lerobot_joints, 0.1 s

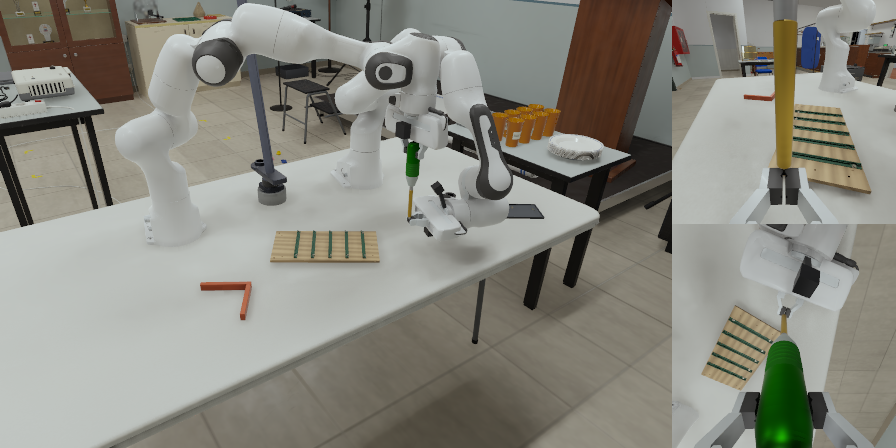R joints 29 32 25 78 -14 74 -35, 537 156 322, 1 -2 -100, 100 0 1, 36. L joints -8 44 7 111 67 96 25, 542 169 116, -34 -94 0, -94 34 0, 2. Camera 1429 -676 786, -73 48 -49, 55 83 0
{"right_j1.pos": 29.2, "right_j2.pos": 31.6, "right_j3.pos": 24.8, "right_j4.pos": 78.0, "right_j5.pos": -14.1, "right_j6.pos": 74.3, "right_j7.pos": -35.1, "right_grip.pos": 45, "left_j1.pos": -8.0, "left_j2.pos": 43.8, "left_j3.pos": 6.8, "left_j4.pos": 110.8, "left_j5.pos": 67.1, "left_j6.pos": 95.9, "left_j7.pos": 25.4, "left_grip.pos": 3}

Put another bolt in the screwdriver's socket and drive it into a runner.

{"right_j1.pos": 29.2, "right_j2.pos": 31.9, "right_j3.pos": 24.7, "right_j4.pos": 78.5, "right_j5.pos": -14.2, "right_j6.pos": 73.7, "right_j7.pos": -35.0, "right_grip.pos": 0, "left_j1.pos": -8.0, "left_j2.pos": 43.8, "left_j3.pos": 6.7, "left_j4.pos": 110.8, "left_j5.pos": 67.1, "left_j6.pos": 95.9, "left_j7.pos": 25.4, "left_grip.pos": 7}
